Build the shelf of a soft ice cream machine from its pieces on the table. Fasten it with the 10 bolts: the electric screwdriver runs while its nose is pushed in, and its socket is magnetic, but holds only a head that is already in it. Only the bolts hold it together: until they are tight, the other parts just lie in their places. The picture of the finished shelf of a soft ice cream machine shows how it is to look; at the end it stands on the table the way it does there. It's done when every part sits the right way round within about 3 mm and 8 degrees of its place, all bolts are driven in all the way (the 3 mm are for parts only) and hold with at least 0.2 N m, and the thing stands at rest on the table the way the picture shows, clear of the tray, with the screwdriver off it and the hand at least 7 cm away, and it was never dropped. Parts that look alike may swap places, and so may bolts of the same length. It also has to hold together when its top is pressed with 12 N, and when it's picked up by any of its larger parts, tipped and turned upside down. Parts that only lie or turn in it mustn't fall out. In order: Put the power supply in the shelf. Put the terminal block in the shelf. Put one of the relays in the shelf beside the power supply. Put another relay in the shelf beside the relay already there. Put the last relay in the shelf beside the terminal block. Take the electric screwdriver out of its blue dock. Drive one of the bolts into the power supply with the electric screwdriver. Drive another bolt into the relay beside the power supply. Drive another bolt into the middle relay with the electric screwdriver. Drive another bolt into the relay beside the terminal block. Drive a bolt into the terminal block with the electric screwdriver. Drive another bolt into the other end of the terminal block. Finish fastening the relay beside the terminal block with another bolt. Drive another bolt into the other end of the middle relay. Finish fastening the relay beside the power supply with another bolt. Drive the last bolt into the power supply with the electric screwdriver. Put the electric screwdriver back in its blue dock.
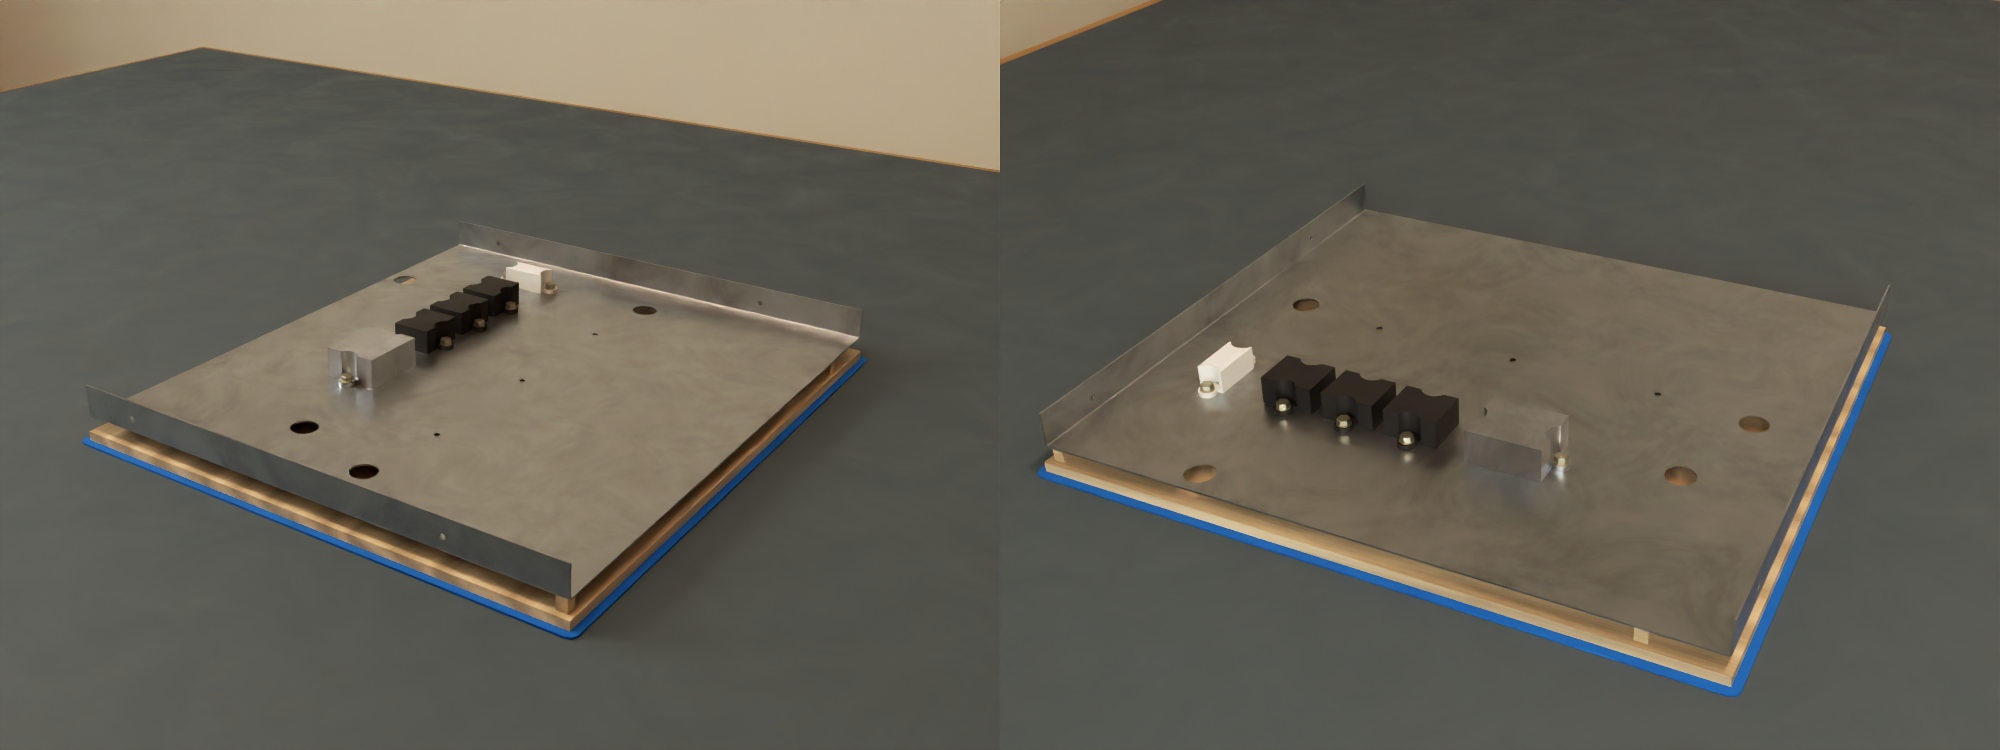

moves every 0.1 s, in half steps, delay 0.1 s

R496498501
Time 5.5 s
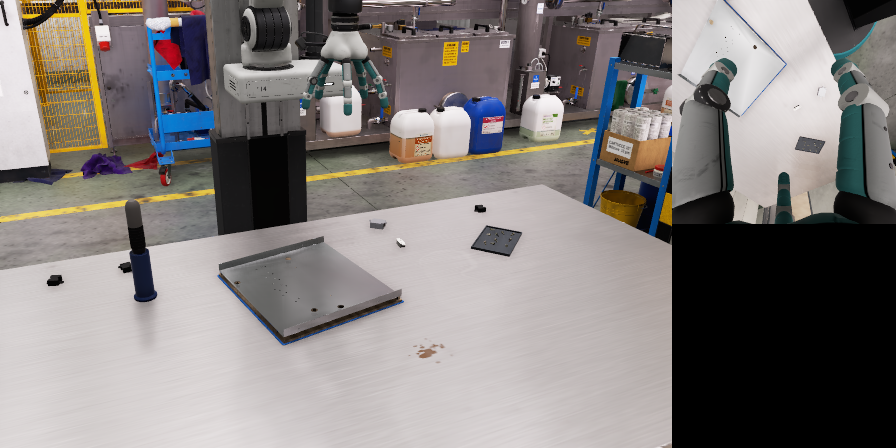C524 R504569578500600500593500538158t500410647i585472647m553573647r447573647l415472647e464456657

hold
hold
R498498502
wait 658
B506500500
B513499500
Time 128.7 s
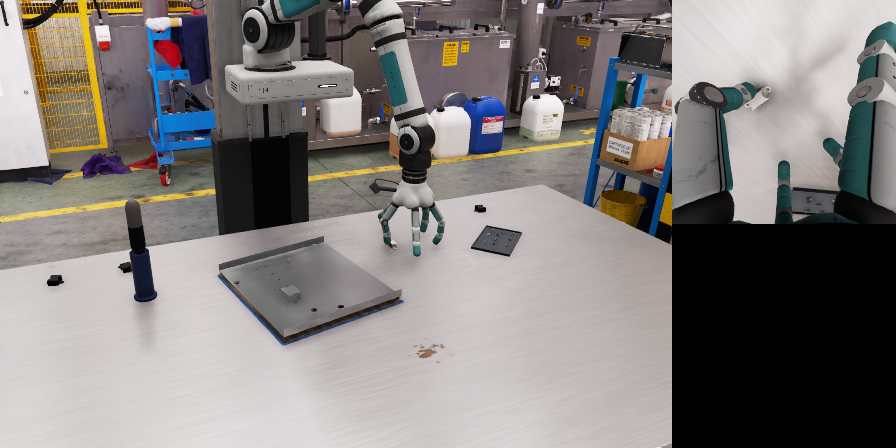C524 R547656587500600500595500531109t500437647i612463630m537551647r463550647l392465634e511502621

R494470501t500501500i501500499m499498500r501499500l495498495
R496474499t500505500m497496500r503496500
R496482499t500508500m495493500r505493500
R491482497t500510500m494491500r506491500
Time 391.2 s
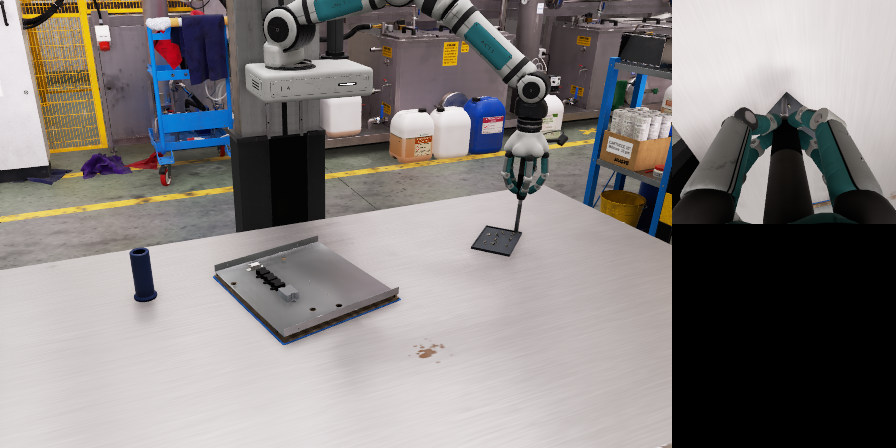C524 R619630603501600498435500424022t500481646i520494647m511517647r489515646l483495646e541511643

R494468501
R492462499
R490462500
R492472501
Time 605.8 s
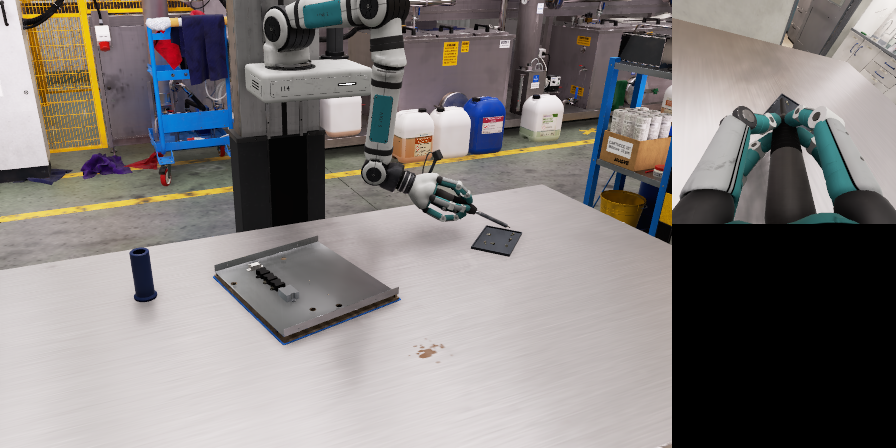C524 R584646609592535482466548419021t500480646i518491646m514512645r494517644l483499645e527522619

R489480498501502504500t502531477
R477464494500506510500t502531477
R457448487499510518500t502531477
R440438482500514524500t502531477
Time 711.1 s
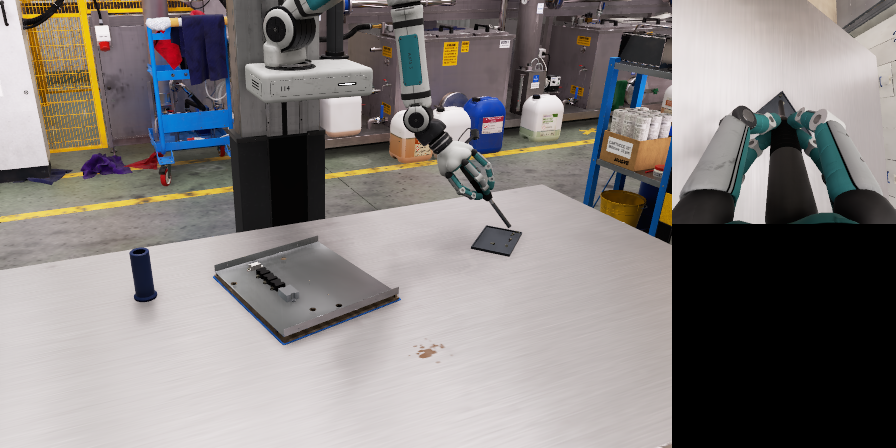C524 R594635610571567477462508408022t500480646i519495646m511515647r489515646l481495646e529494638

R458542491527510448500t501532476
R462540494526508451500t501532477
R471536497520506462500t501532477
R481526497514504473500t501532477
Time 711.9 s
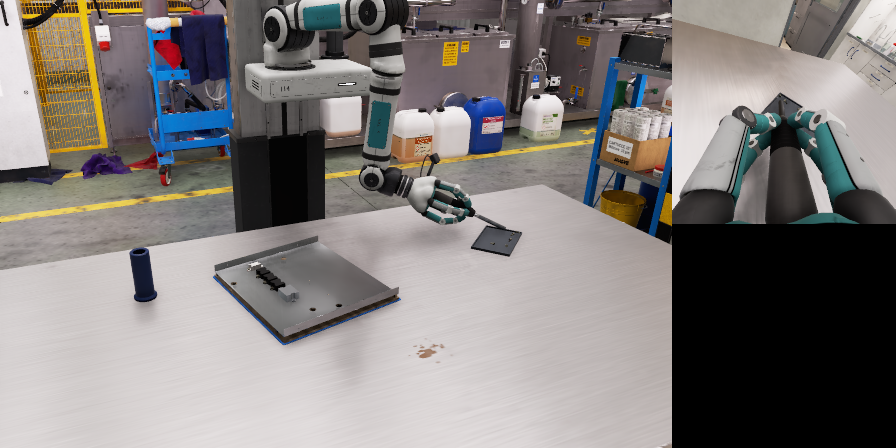C524 R584647608593531482468548419022t500480646i519495646m511515646r489515646l481495646e526525618

Rt501532477
Rt501532477
Rt501532477
Rt501532477
Rt501532477
Rt501532477
Rt501532477
Rt501532477
Rt501532477
Rt501532477
Rt501532477
Rt501532477
Rt501532477
Rt501532477
Rt501532477
Rt501532477
Rt501532477
Rt501532477
Rt501532477
Rt501532477
Rt501532477
Rt501532477
Rt501532477
Rt501532477
Rt501532477
Rt501532477r525467464
Rt501532477
Rt501532477
Rt501532477
Rt501532477
Rt501532477
Rt501532477
Rt501532477
Rt501532477
Rt501532477
Rt501532477
Rt501532477
Rt501532477
Rt501532477
Rt501532477
Rt501532477
Rt501532477
Rt501532477
R502500502508504499500t501532477
R509502503518508497500t501532477
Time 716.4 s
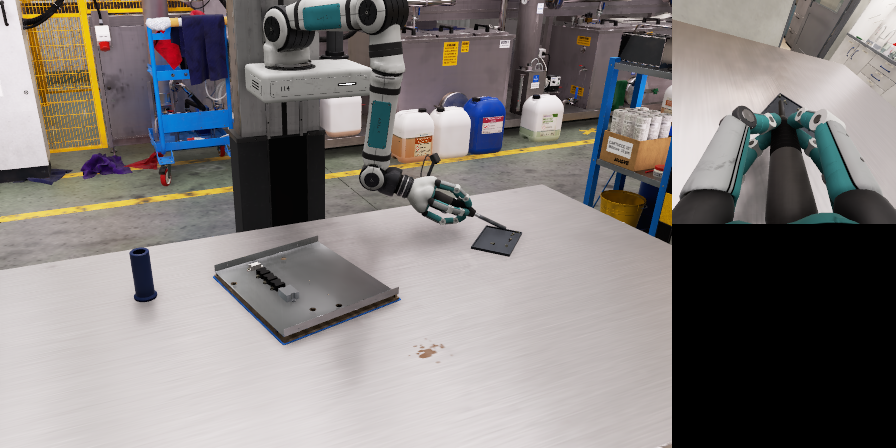C524 R584647608593531481467549419022t500480646i519495646m511515647r489515646l481495646e527526618

R513504504530512495500t501532477
R517504503539516493500t501532477
R515504503533514494500t501532477
R513504502518510499500t501532477
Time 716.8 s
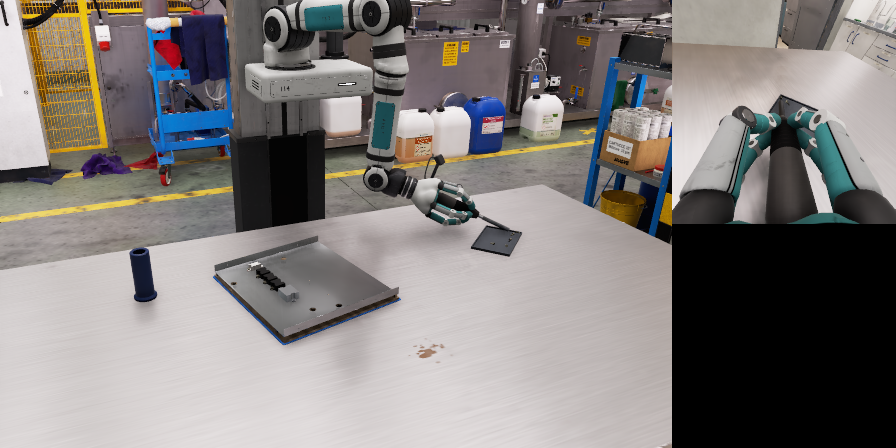C524 R587648608593532480464565433022t500480646i519495646m511515647r489515646l481495646e529526620

R509502503508504501500t501532477
R509500503t501532477
R506500501500500500500t501532477
R508498499t501532477m474463458
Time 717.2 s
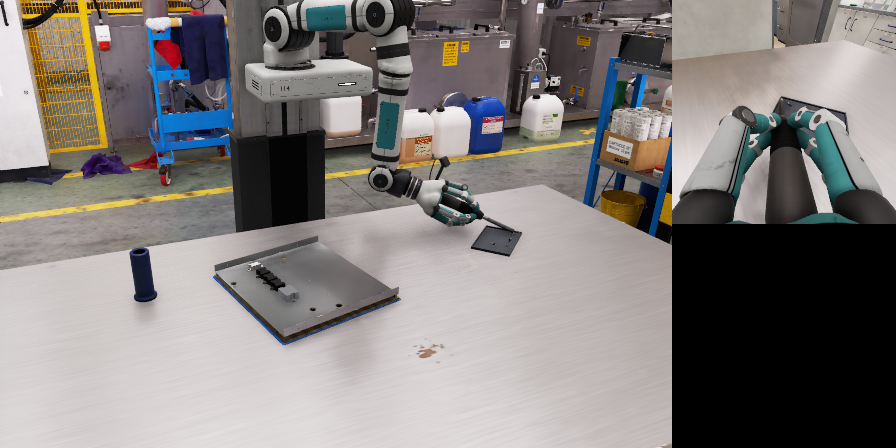C524 R590649608592532479462571441022t500480646i519495646m511515647r490515646l482495646e531527622

R508498499498498502500t501532477r524466464
R506498499494496503500t501532477i456512458
R504500499481490505500t501532477
R504500499467484506500t501532477
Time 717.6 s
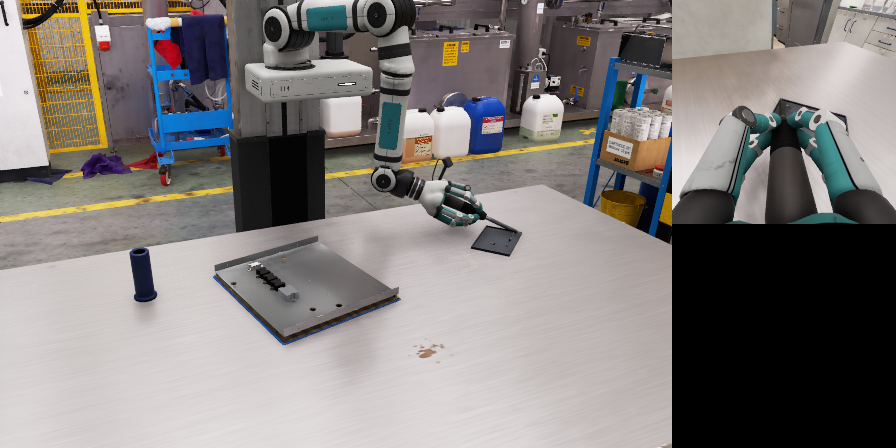C524 R591649607592532479462568438022t500480646i519495646m511515647r490515646l482495646e531527622

R502500502467484506500t501532477
R500498502475488506500t501532477
R498496502494496503500t501532477
R499496504518504499500t501532477
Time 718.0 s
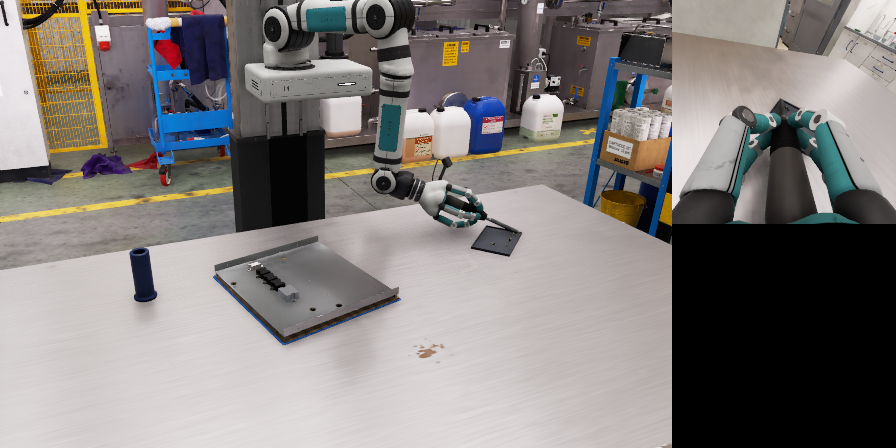C524 R591649607593531480466553422022t500480646i519495646m511515647r490515646l482495646e531528622

R494494503522508498500t501532477
R488488502512504500500t501532477l541512463
R478484502t501532477
R472482505502498500500t501532477
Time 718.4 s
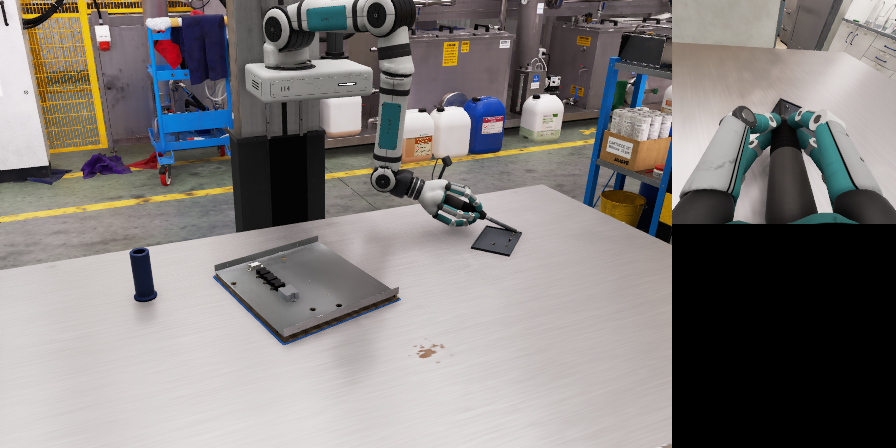C524 R590648608593532479463561430022t500480646i519495646m511515647r489515646l482494646e530526621

R470484505t501532477l541513462
R474486505t501532477
R484490503t501532477
Rt501532477
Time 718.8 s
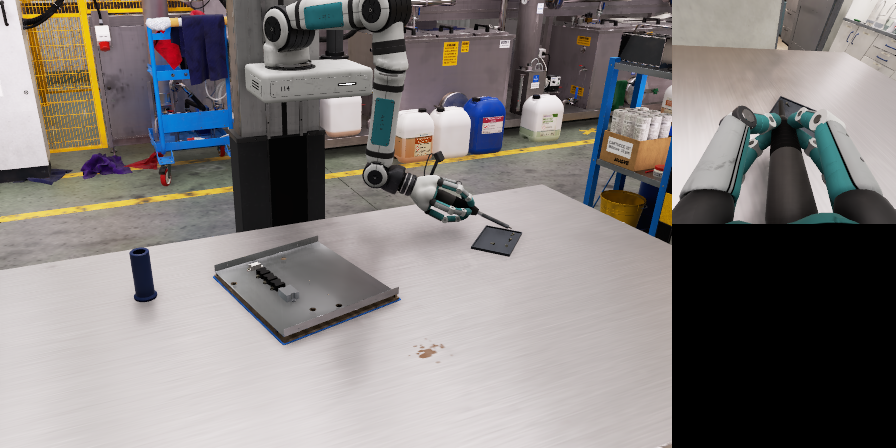C524 R585645609593532480464562430022t500480646i519495646m511515647r489515646l482494646e528524619

Rt501532477
Rt501532477
Rt501532477
Rt501532477
Rt501532477
Rt501532477
Rt501532477
Rt501532477
Rt501532477
Rt501532477
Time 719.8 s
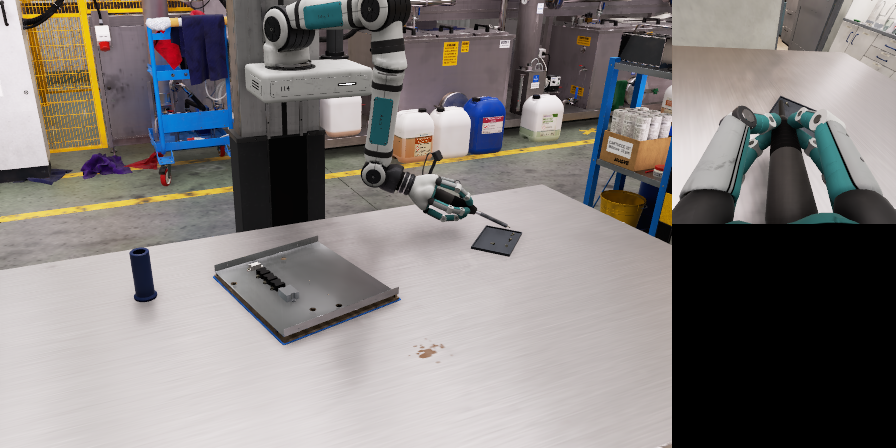C524 R585645609593532480464562430022t500480646i519495646m511515647r489515646l482494646e528524619

Rt501532477
Rt501532477
Rt501532477
Rt501532477
Rt501532477
Rt501532477
Rt501532477
Rt501532477
Rt501532477r524467464
Rt501532477
Rt501532477i456511458
Rt501532477
Rt502532477
Rt502532477
Rt502532477
Rt502532477
Rt502532477
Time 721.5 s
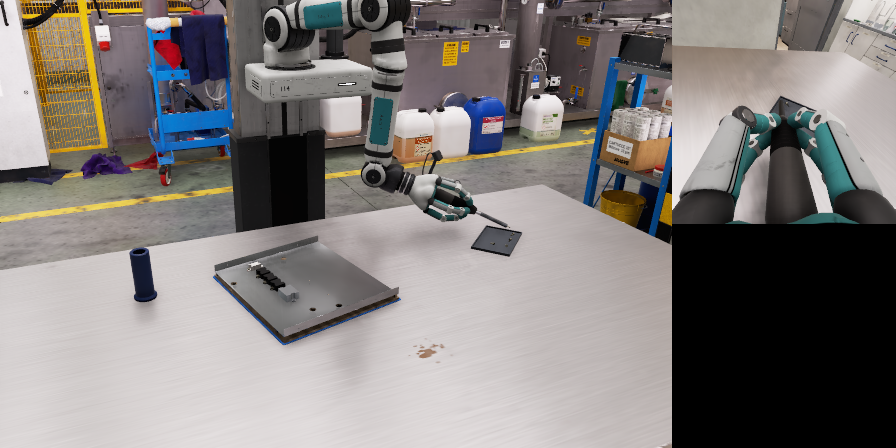C524 R585645609593532480464562430022t500480646i519495646m511515647r489515646l482495646e528524619

Rt502532477
Rt502532477
Rt502532477
Rt502532477
Rt502532477
Rt502532477
Rt502532477
Rt502532477
Rt502532477
Rt502532477
Rt502532477
Rt502532477
Rt502532477
Rt502532477
Rt502532477
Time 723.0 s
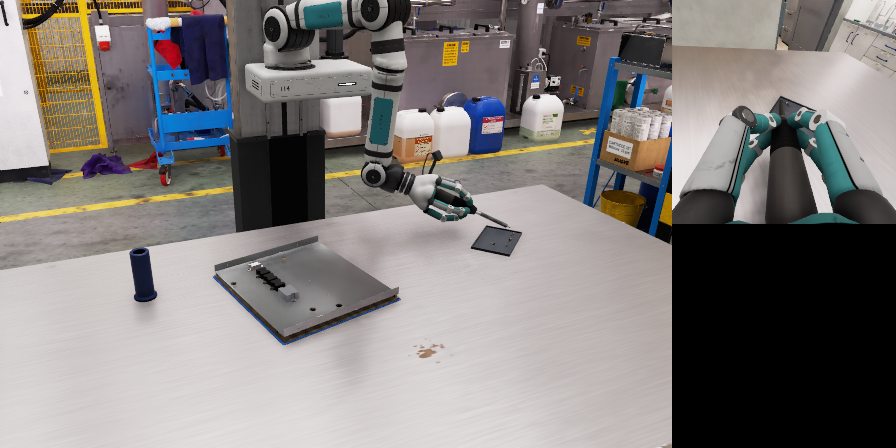C524 R585645609593532480464562430022t500480646i519495646m511515647r489515646l482495646e528524619

Rt502532477
Rt502532477
Rt502532477
Rt502532477
Rt502532477
Rt502532477
Rt502532477
R496496501t502532477
R492486499500502502500t502532477
R484474499501504506500t502532477
R464456494500508514500t502532477
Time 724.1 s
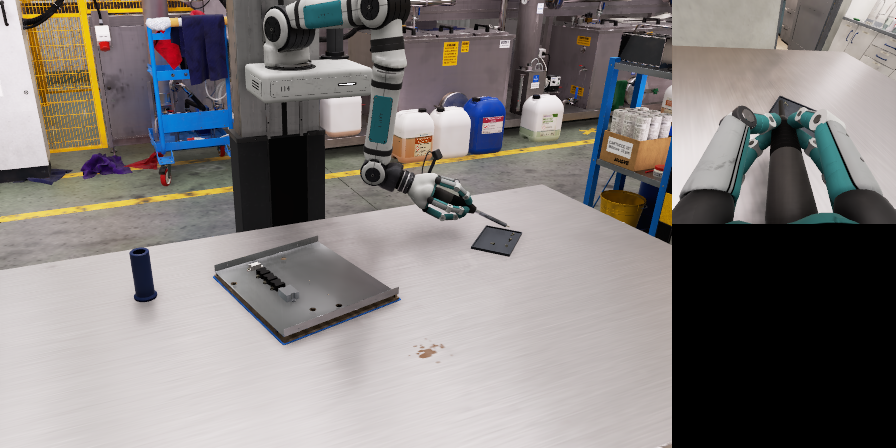C524 R583643608592534479462561431022t500480646i519495646m511515647r489515646l482495646e527520620

R445442487500512524500t502532477r524467465
R430434482499516531500t502532477
R419438480500518533500t502532477
R413446477500520535500t502532477
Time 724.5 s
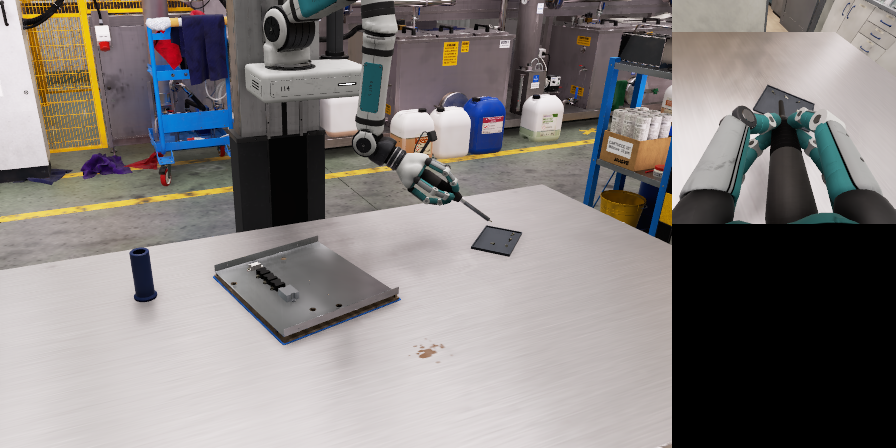C524 R569631605580551470443552436022t500480646i519495646m511515646r489515646l482495646e518498624

R410454475502520534500t502532477
R410458473504522532500t502532477
R407460470504524532500t502532477
R407462466505524530500t502532477
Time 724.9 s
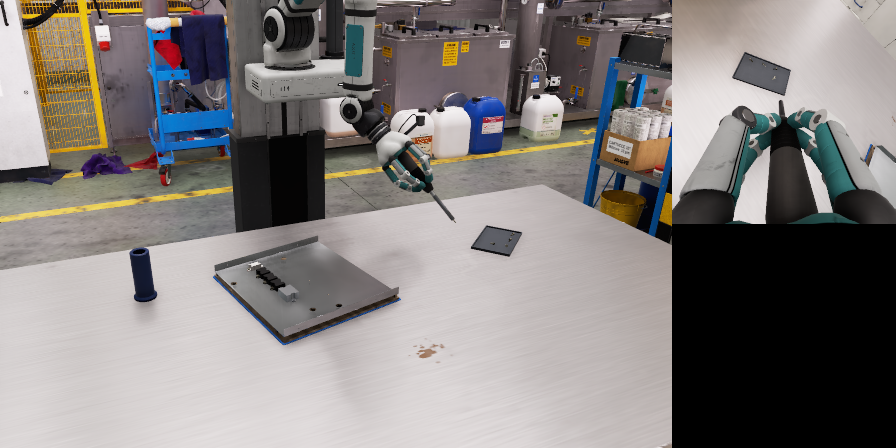C524 R550623598560569460423537448022t500480646i519495646m511515646r489515646l482495646e505479631

R405466466507526529500t502532477
R404470462509528527500t502532477
R406474460510530525500t502532477i456512457
R407480456514530520500t502532477
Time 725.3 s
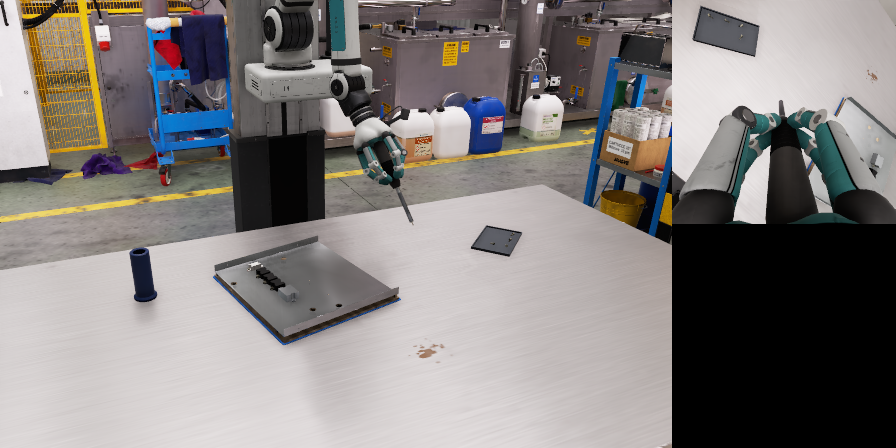C524 R529618591538581456409524466022t500480646i519495646m511515646r489515646l482495646e493468638

R408482451515530518500t502532477
R407482447515530516500t502532477
R409484447517528513500t502532477l540513463
R407486447517528513500t502532477
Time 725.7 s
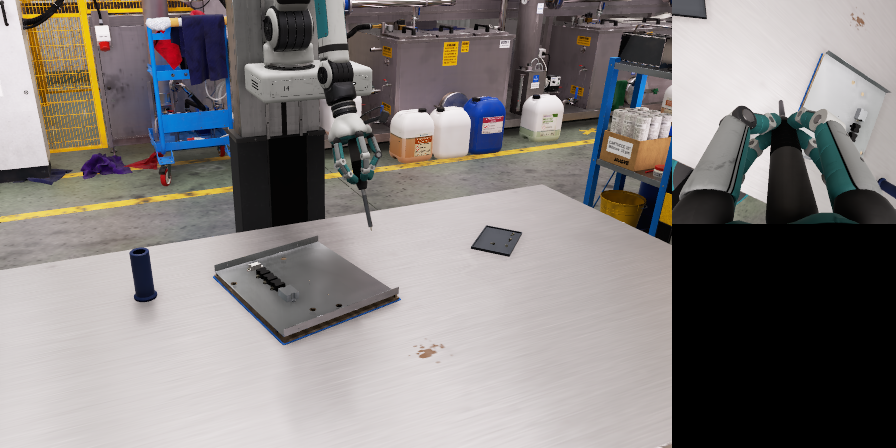C524 R512615582521589459402517486022t500480646i519495646m510515646r489515646l482494646e486465640

R402488448517528513500t502532477
R403488448518526511500t502532477
R405492444518526509500t502532477
R404496442517526507500t502532477
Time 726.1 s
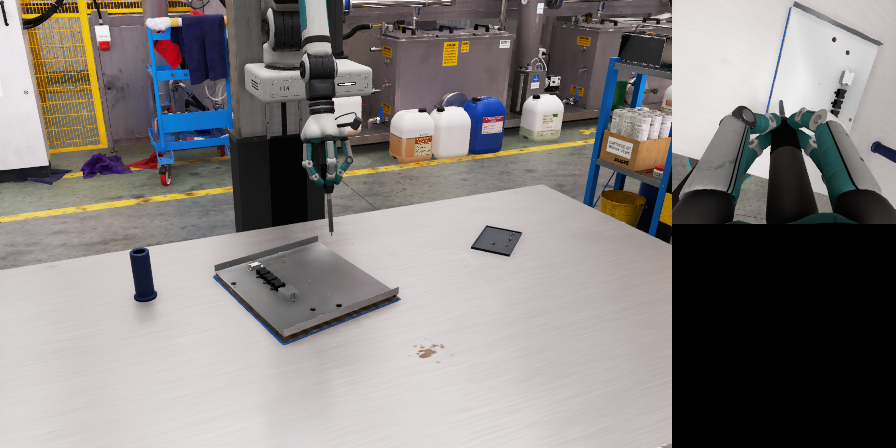C524 R493614571507595468401509506021t500480646i519495646m510515646r489515646l482494646e478464638

R407502443517526505500t502532477
R407508445517526505500t502532477
R407512445517526503500t502532477
R409516447516524501500t502532477
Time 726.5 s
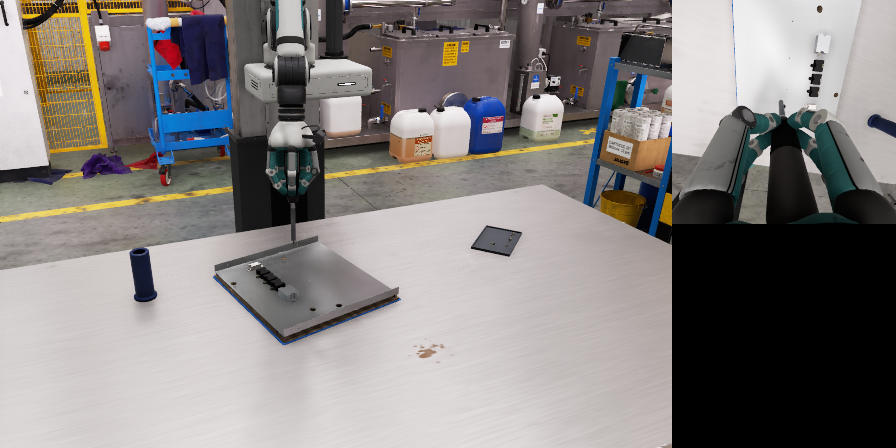C524 R473615559499598481403504526021t500480646i519495646m510515646r489515646l482494646e471469630

R417520454514524500500t502532477
R440522468510518498500t502532477
R464518482506510499500t502532477
R484510493502504500500t502532477
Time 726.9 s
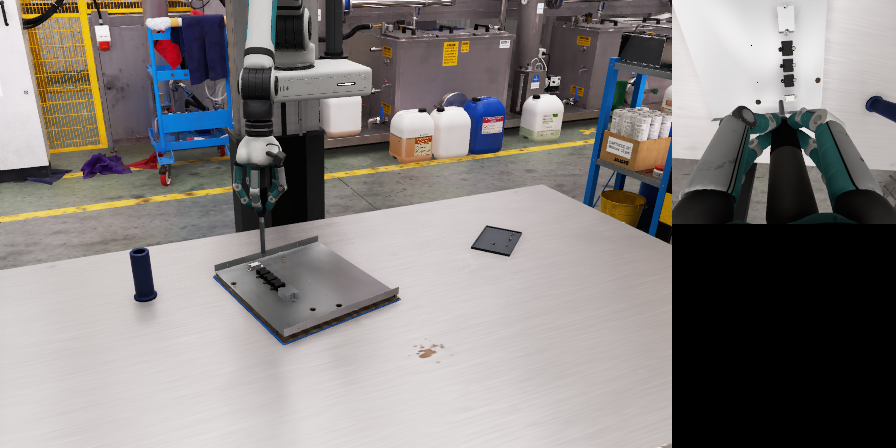C524 R458621551498600491409502541021t500480646i519495646m510515646r489515646l482494646e463478619

Rt502532477
Rt502532477
Rt502532477
Rt502532477
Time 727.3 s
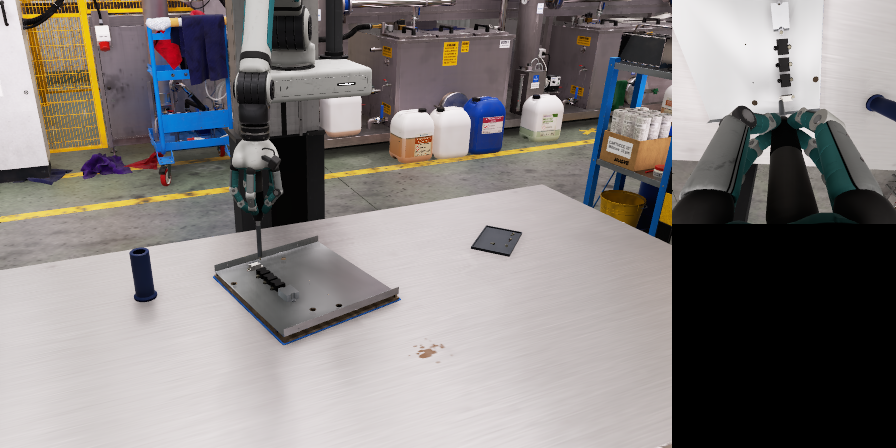C524 R457621550498600491409502541021t500480646i519495646m510515646r489515646l482494646e462479618

Rt502532477
Rt502532477
Rt502532477i456511457
Rt502532477
Rt502532477
Rt502532477
Rt502532477
Rt502532477
Rt502532477
Rt502532477
Rt502532477
R500498500t502532477
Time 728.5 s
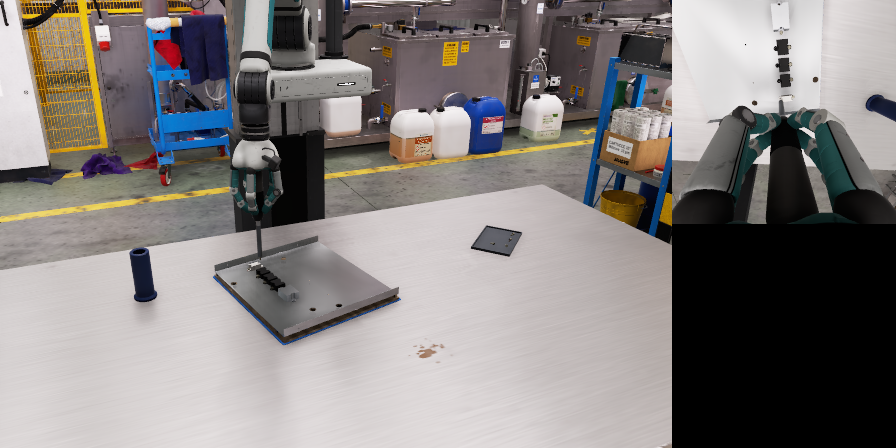C524 R457621550498600491409502541021t500480646i519495646m510515646r489515646l482494646e462479618

R500502500t502532477
R502508502t502532477
R502512502t502532477
R500512502t502532477
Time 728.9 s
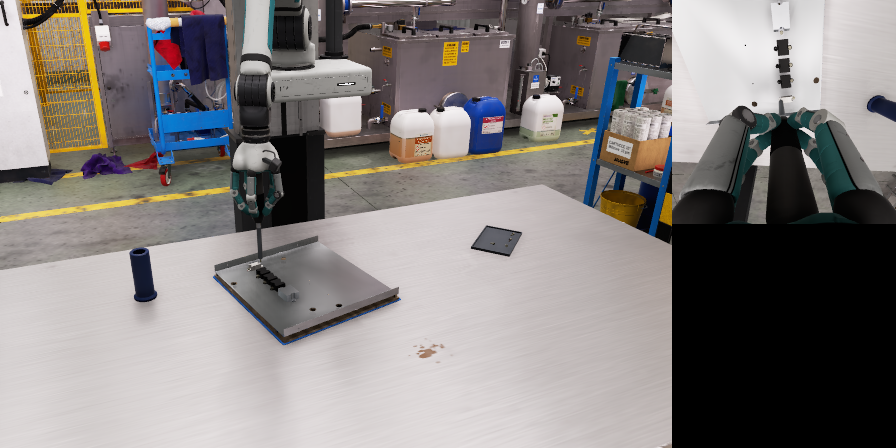C524 R457623550498600491409502541021t500480646i519495646m510515646r489515646l482494646e462480618

R500508502t502532477
R500504502t502532477i456511456
Rt502532477
R500500502t502532477
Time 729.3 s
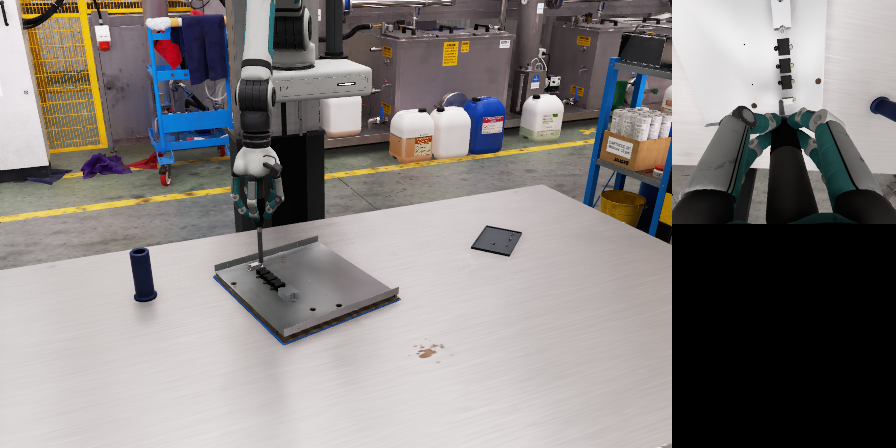C524 R458625550498600491409502541021t500480646i519495646m510515646r489515646l482494646e463481616

Rt502532477r525468466
Rt502532477l540514464
Rt502532477i456511457
Rt502532477
Rt502532477
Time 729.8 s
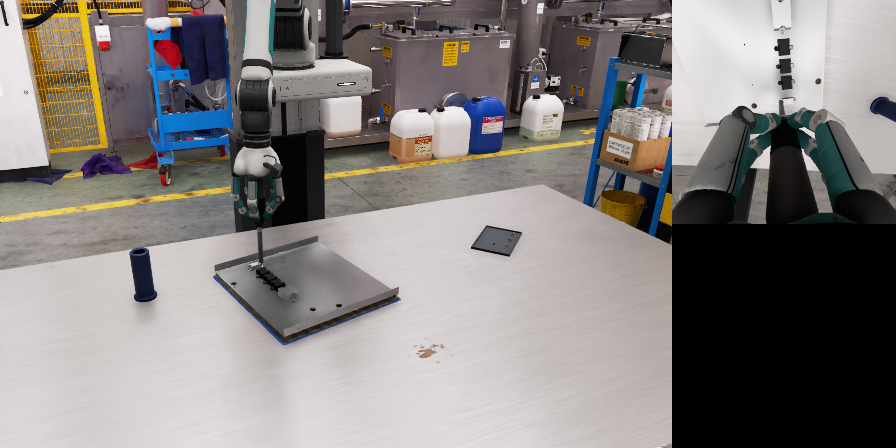C524 R458625550498600491409502541021t500480646i519495646m511515646r490515646l482495646e463481616

Rt502532477l540513464
R498502502t502532477
R498504502t502532477r524468466
R498506502t502532477
Rt502532477
R500506502t502532477
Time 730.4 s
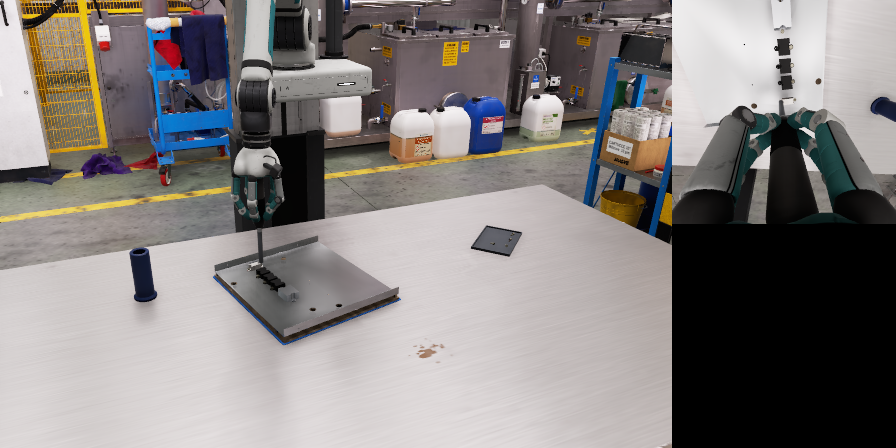C524 R458626550498600491409502541021t500480646i519495646m510515646r489515646l482495646e462481616

R501506504t502532477
R499506504t502532477
R497506505t502532477
Rt502532477
